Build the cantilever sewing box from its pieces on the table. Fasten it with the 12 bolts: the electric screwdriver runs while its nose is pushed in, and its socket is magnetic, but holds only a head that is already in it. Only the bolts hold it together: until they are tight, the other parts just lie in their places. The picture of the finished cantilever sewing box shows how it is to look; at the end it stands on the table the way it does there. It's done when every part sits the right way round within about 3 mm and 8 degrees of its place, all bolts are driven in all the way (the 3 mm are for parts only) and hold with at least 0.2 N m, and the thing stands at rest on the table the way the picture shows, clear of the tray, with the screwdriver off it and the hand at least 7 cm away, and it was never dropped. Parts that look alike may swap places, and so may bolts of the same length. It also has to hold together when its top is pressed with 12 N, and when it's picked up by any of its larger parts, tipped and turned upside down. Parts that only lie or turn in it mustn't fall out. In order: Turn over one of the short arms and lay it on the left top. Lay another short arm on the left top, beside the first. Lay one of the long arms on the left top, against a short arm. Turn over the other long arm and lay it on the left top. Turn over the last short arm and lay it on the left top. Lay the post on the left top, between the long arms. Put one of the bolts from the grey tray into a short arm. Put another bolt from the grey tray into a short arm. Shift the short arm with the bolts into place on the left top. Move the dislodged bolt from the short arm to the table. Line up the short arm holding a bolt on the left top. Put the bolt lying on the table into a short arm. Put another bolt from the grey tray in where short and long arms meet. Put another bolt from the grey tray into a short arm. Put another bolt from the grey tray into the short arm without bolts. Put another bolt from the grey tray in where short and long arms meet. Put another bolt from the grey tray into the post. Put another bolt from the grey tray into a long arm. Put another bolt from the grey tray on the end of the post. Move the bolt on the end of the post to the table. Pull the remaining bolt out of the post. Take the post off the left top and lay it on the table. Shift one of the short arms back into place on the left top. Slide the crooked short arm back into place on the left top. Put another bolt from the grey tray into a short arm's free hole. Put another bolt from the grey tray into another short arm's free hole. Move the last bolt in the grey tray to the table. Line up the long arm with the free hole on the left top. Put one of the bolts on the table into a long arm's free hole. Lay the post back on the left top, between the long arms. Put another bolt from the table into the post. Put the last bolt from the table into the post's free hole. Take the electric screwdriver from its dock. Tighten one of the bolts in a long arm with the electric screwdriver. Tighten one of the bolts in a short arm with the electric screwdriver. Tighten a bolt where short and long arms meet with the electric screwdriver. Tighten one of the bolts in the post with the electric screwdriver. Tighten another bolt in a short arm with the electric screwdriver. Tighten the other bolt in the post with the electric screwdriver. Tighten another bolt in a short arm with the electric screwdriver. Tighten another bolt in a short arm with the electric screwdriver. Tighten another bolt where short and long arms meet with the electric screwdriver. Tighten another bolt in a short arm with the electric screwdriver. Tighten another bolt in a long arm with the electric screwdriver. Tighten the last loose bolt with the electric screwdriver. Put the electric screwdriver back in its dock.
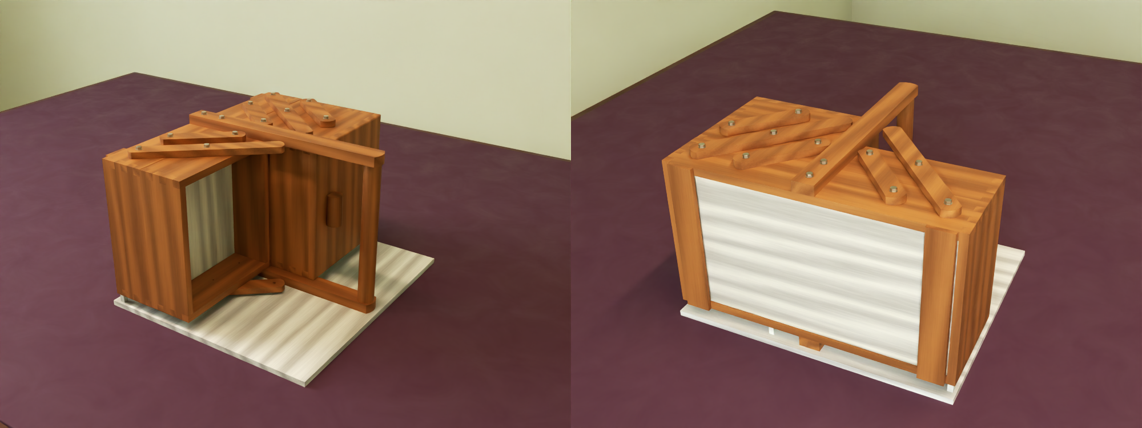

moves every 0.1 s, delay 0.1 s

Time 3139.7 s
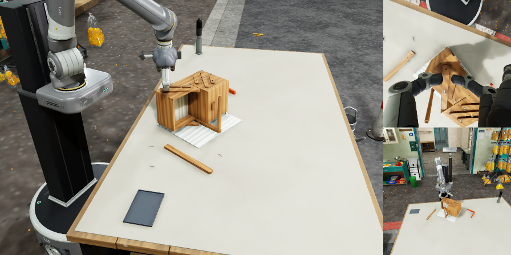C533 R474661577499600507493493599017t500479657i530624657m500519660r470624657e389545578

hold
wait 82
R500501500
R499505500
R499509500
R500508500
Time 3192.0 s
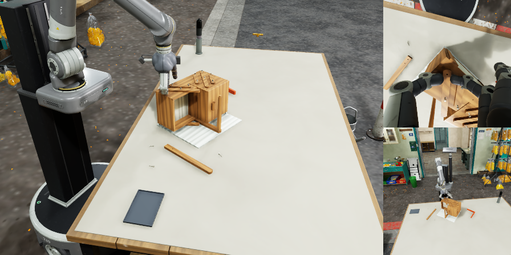C533 R474667579500600507504493600014t500480658i530611667m500517660r470610668e391545579

Ri500510493r500510493
Ri500510493r500511492
R500499500i500507494r500508494
R500496500i500504496r500504496
R500493500r500502498
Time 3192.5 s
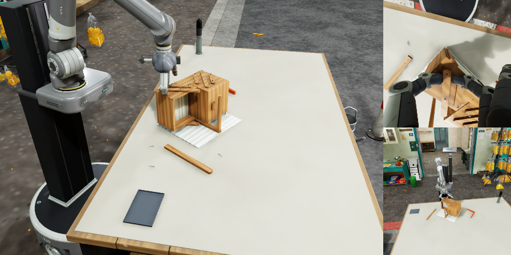C533 R474667579500600507504493600016t500480657i530622659m500518660r470623659e391545579

R500491500i500503497r500503497
R500491499i500503497r500503497
R500492500i500503497r500505496
R500495500
Ri500503497r500504496
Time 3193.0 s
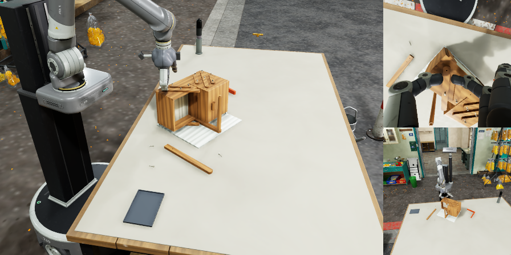C533 R474662579500600507504493600016t500480657i530618663m500518660r470623659e388545580

Ri500503497r500501499
Ri500504497
Ri500505496
hold
Ri500505496
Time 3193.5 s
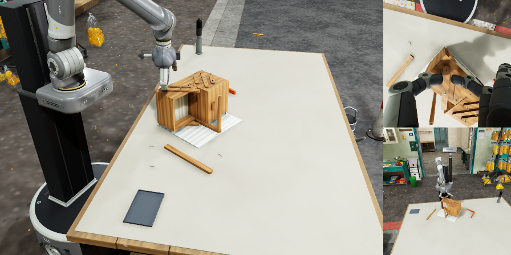C533 R474662579500600507504493600016t500480657i530619662m500518660r470625657e388545580

Ri500505495
Ri500504496
hold
hold
hold
hold
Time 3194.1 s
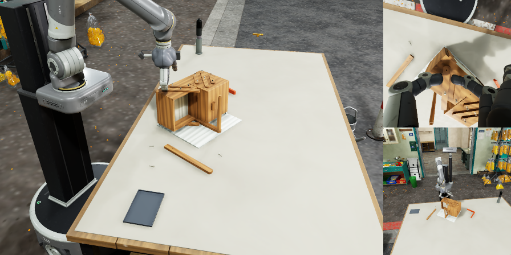C533 R474662579500600507504493600016t500480657i530625657m500518660r470625657e388545580

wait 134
R500498500
R500495499t500502500m500498500
R504493496500502500500t500505500m500496500
R508491492500505499500
R514492486500508499500t500501500i500499501m500498500r500499501e506502499
R519493481500511499500t500501500i500494505m500498499r500495504
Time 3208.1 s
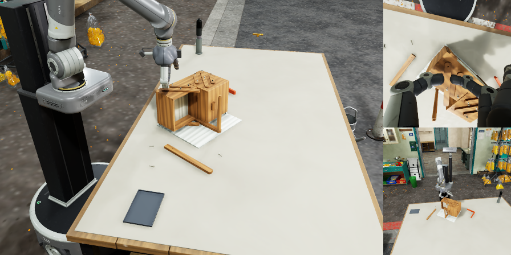C533 R476659577501600507508493599010t500483657i530625657m500515660r470625657e388545580

R524496477500513498500i500493506m500498499r500493506
R528498472500516496500i500492506r500493506
R529499471500517496500i500493505r500492506
R529500471499517496500t500501499i500493505m500499500r500495504
R529501470499517496500m500499500
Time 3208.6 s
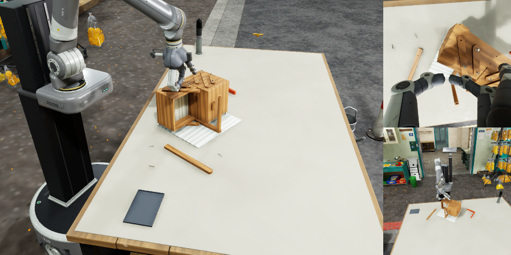C533 R490657563507600506534492594007t500483658i530616664m500513659r470617663e396547575

R530500471499516495500i500496503m500499500r500497502
R530500470499516495500t500501500m500499500r500498501
R530501471498517496500t500501500
R530501471498517496500t500500501i500512491m500501501r500512490
R529501472498516496500r500513490
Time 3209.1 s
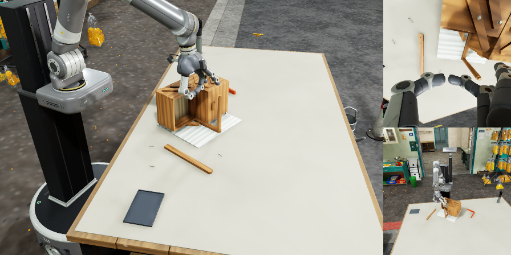C533 R507658546515599501562490578005t500484657i530611668m500512659r470612667e407553568

R527505474497515496500i500512491
R525512477497514496500i500506495
R520522482498511497500
R515531486499509498500
R511539489498506498500i500502498
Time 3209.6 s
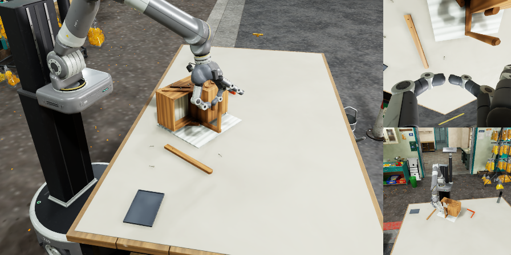C533 R521663532519598493581489558006t500484658i530624658m500513660r470625657e419560563

R508545492498504498500
R506548494499504498500
R506548494499504498500
R506547495499504498500
R506545496499503499500
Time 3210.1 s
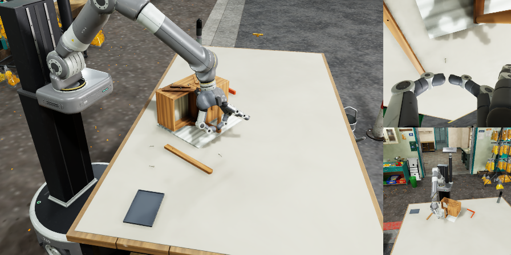C533 R526688527520597489586488549006t500484658i530623659m500513660r470625657e431570560

R505539497499502499500
R503531497500502499500
R501521499500501499500
R500513499
R500506500
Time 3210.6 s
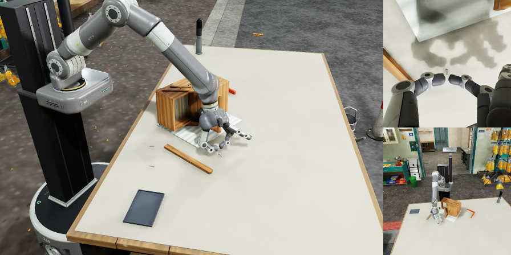C533 R529707525520597487588487545006t500484658i530623659m500513660r470625657e440579557

R500502500
hold
hold
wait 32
R500502500
R500505500
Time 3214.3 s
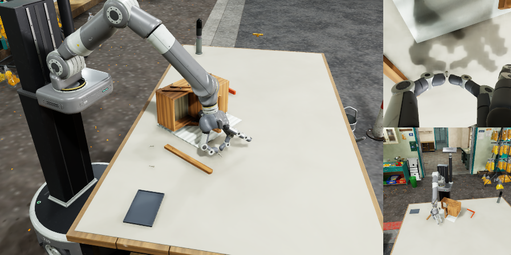C533 R529709525521597487588487546006t500484658i530623659m500513660r470625657e440580557

R500505499
R500504499
R500504500
R500504500
R500503500
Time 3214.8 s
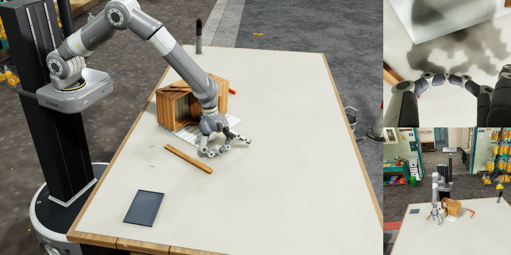C533 R529711525521597487588487546006t500484658i530623659m500513660r470625657e441581557

R500502500
R500502500
R499502500
R499503500
R500504500
R500500500
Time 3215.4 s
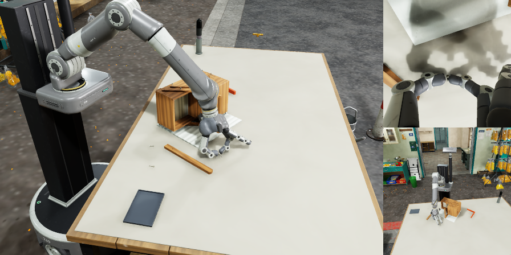C533 R529712525521597487588487546005t500485657i530623659m500513660r470625657e442582556

Rt500499502
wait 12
Rt500498501
hold
hold
hold
hold
hold
hold
hold
Rt500498502
hold
hold
R499501499
R498501498t500502501i500502498m500497501
R498501498t500504500m500496500
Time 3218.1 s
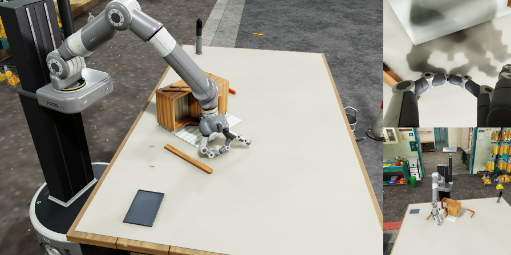C533 R529712525521597487588487546005t500484658i530623658m500513660r470625657e442582556

Rt500504500m500495500
Rt500504500i500502498m500495500
Rt500499500m500499499
Rt500501498i500499500m500496497r500497502
Rt500501498i500497503r500494505
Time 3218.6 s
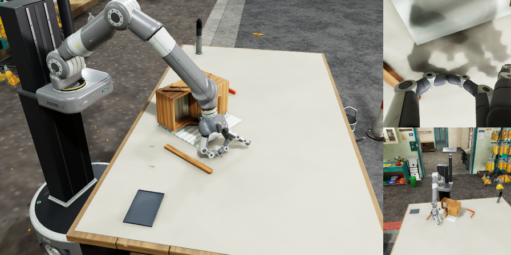C533 R528712524521597487588487546000t500487658i530622659m500510661r470625657e441582556

R500499499t500502499i500496504m500496498r500493506
R500497499i500497502r500492506
R500495500i500497503m500496498r500492506
R500492500r500493505
R500490500r500492505
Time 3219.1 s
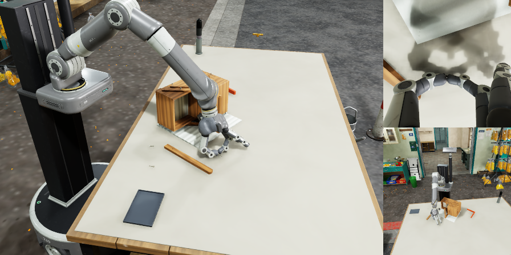C533 R528711524521597487588487546000t500487658i530614666m500509660r470615665e441581556

R500488500i500499501
R501489500i500496503r500495503
R501491500i500496502r500497502
R500495500i500499500
R500498500i500499500
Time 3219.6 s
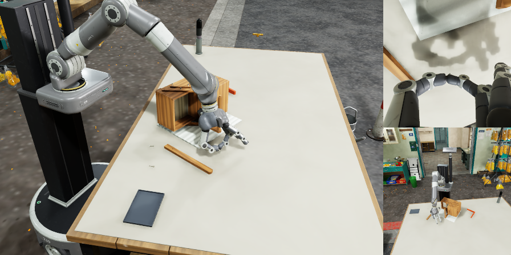C533 R528706524521597487588487546000t500487658i530611668m500508659r470607670e439579557

Ri500496503
R500500500i500494504
Ri500495503
Ri500499500
Ri500499500
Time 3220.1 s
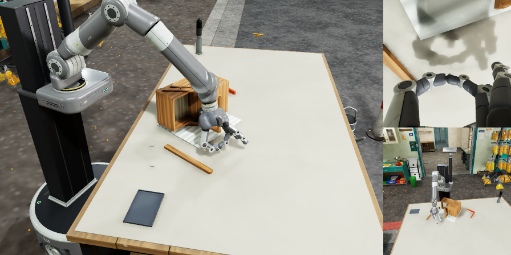C533 R528705524521597487588487546000t500487658i530606671m500508659r470606671e439578557

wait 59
R500500500501500501500
R500502499503500503500
R501505499506500505500
R502507499509500508500
R501508498509501508500
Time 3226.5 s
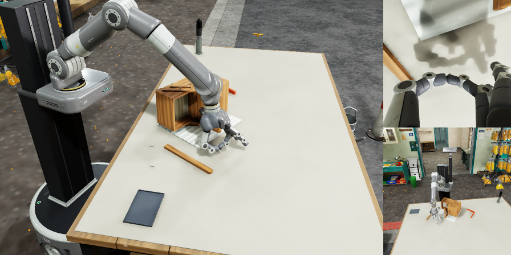C533 R528707524515599493589489545000t500487658i530605671m500508659r470606671e440581554

R501506499508501506500
R500503500506500504500
R500501500
R500501500
hold
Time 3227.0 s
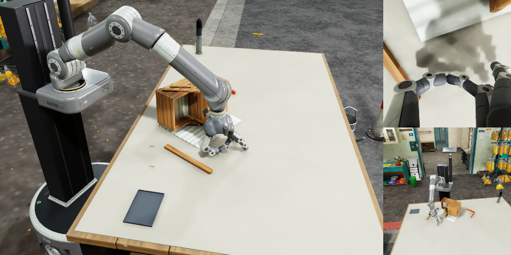C533 R529709524507600504590492544000t500487658i530605671m500508659r470606671e443589548

hold
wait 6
Rt500501500m500499500
Rt500499500m500501500
Rt500498500m500502500
Rt500496500i500506497m500506500r500505497
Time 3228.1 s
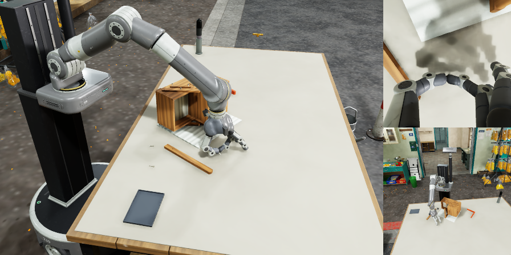C533 R529709524507600504590492543000t500487658i530605671m500509659r470606671e443589548

Ri500512492r500512492
Rt500497500i500514490m500504501r500515490
Ri500512491r500513490
Ri500509493r500508493
Rm500501500r500505496
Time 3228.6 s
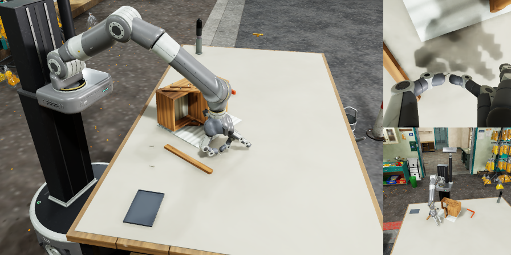C533 R529709524507600504590492543008t500483658i530620661m500514660r470621661e443589548

Ri500503497
hold
hold
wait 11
R500499500
R500497500500500501500
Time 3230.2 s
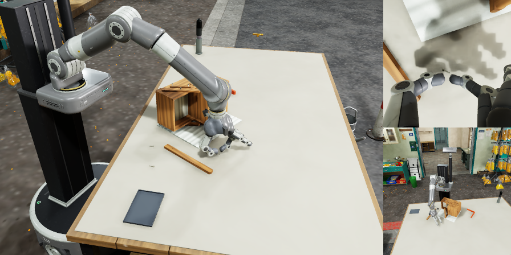C533 R529709524507600504590492543009t500483658i530624657m500515660r470624657e443589548

R500495499
R501493497499500501500
R502490495499500502500
R504488494499500503500t500502499i500497503m500497498r500499501
R505488493498500503500i500494505m500496498r500495504
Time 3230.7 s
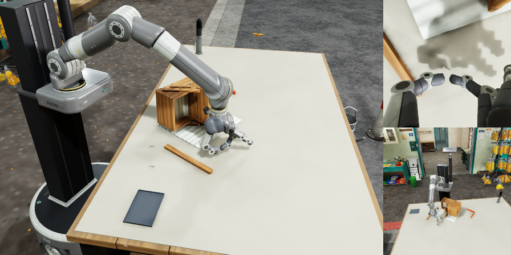C533 R529706523505600503590494543009t500483658i530624657m500515660r470624657e443589549

R504491493498500503500i500493506r500493506
R502494495t500502499i500492506r500493506
R501497497500500501500i500492506r500492506
Rt500500501i500507494m500502502r500506494
Ri500509493r500508493
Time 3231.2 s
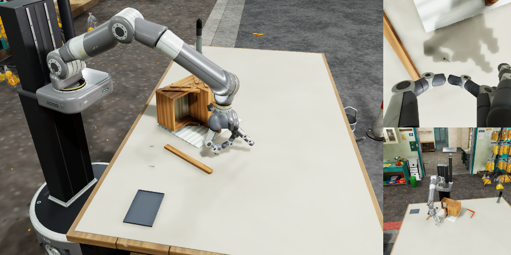C533 R531701519501600501590499544003t500485657i530615664m500511658r470617664e445591550

Rt500499501
Ri500504497
hold
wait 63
R500499500
R500498500
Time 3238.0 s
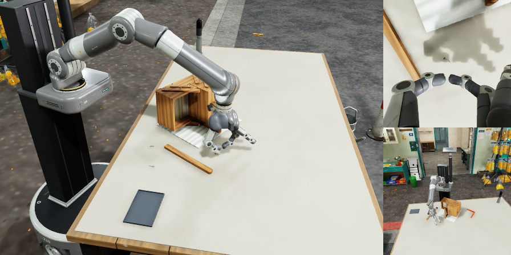C533 R531701519501600501590499544006t500485658i530625657m500513660r470625657e445591550

R500495500
R500490500499498500500
R499483501499496499500
R498475502500493498500
R497466503500489498500
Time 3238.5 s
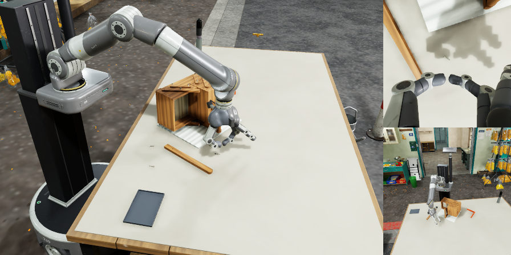C533 R531697520501600500589499546006t500485658i530625657m500513660r470625657e444589550

R496460503499485497500
R495456504499482496500
R495454504500480495500
R496456505500479495500
R496462505501478495500
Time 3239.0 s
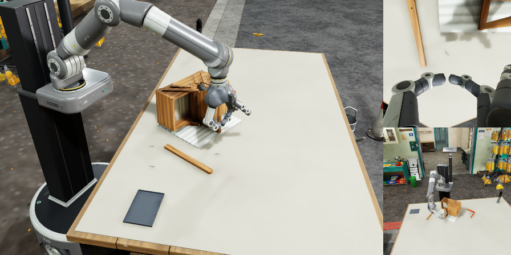C533 R528674522509600500570493571006t500485658i530625657m500513660r470625657e433575552

R496470505501477495500
R496483503502477495500
R496497504503478495500
R497512503502483496500
R498523501501489498500
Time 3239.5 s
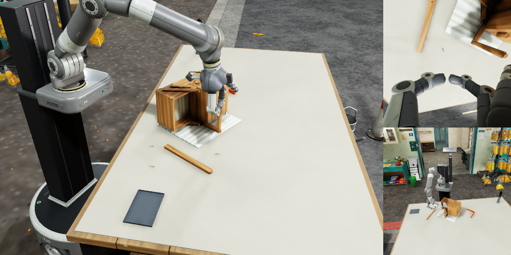C533 R526661525518598509532486594006t500485658i530625657m500513660r470625657e423569548

R499530501501494499500
R500534500501497499500
R499535499
R499535498
R499536498
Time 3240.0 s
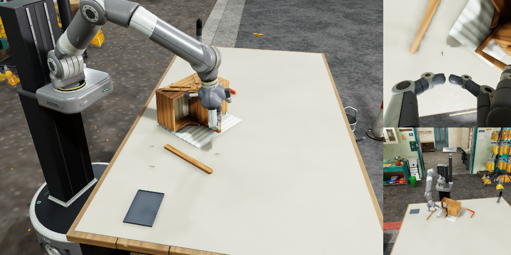C533 R525678525519598512520484597006t500485658i530625657m500513660r470625657e425573543

R500536499
R500536500
R500534501
R499531501
R499527500
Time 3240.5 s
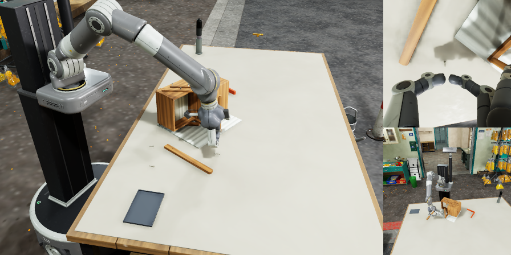C533 R525698525519597512520484597006t500485658i530625657m500513660r470625657e430581539

R499521500
R500514500
R500509500
R500504500
hold
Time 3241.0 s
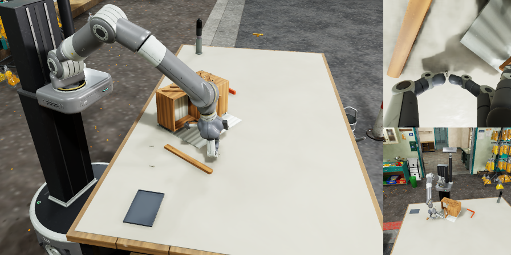C533 R525709525519597512520484597006t500485658i530625657m500513660r470625657e433586537

hold
hold
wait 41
R500502500
R500505501
R500505501
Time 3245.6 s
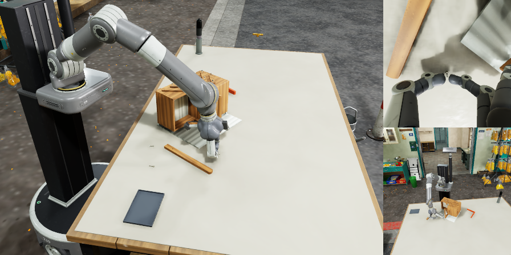C533 R525709525519597512520484597006t500485658i530625657m500513660r470625657e433586537

R500504500
R499504500
R500504500
R500503500
R500503500
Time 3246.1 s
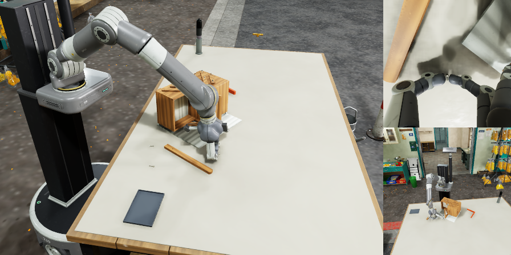C533 R525712525519597512520484597006t500485658i530625657m500513660r470625657e434587536

hold
R500502500
R500503500
R500503500t500499501
R500500500
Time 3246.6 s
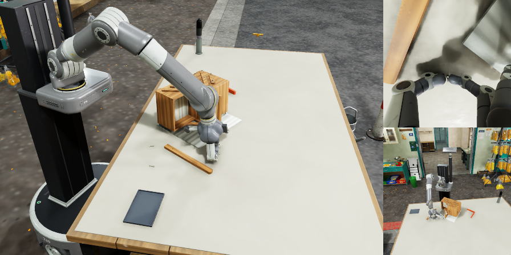C533 R525712525519597512520484597005t500485656i530625657m500513660r470625657e434588536

Rt500498502
Rt500498502
hold
Rt500498502
hold
hold
Rt500498502
hold
hold
Rt500498502
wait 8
Rt500497502
hold
hold
hold
hold
R500501499
R500501498t500499502m500498500
Rt500504500m500495500
R500501498t500505500
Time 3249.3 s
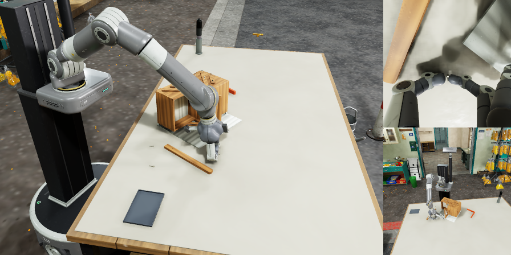C533 R525712525519597512520484597005t500485658i530625657m500513660r470625657e434588536

Rm500495500
Rt500501500m500499500
Rt500501499i500499501m500497498r500498502
Rt500501498i500495504m500496497r500493506
R500500501t500502498i500493506m500495497
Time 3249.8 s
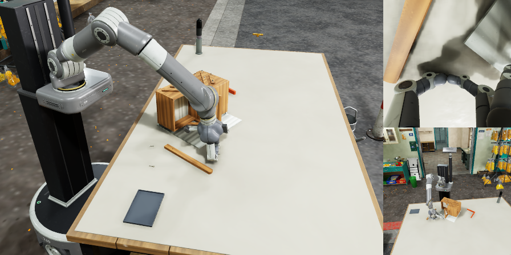C533 R525712524519597512520484597000t500487658i530624657m500510660r470624657e434588536

R500498501i500493506r500493506
R500495500i500492506r500493505
R500493499
R500491500i500497502
R500489500i500496503r500495503
